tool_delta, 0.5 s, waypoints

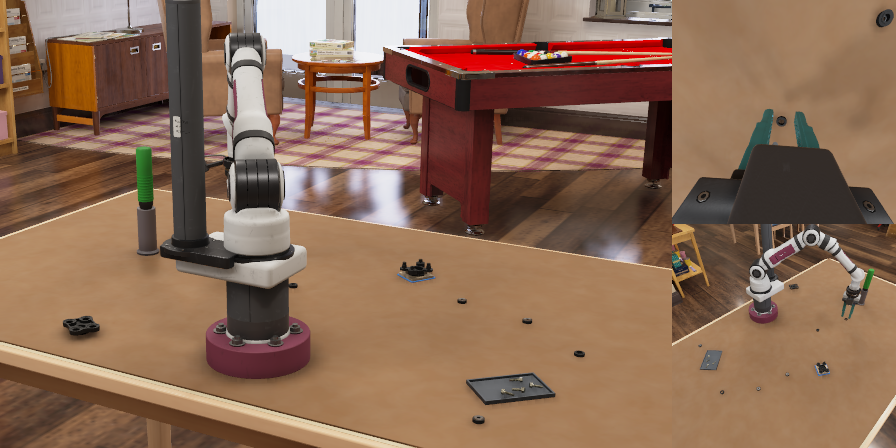R -185 647 2056, 1 100 0, -15 0 -99, 27. Camera 701, 0 28 96, 100 -1 0

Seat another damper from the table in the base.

R472499529500499500500
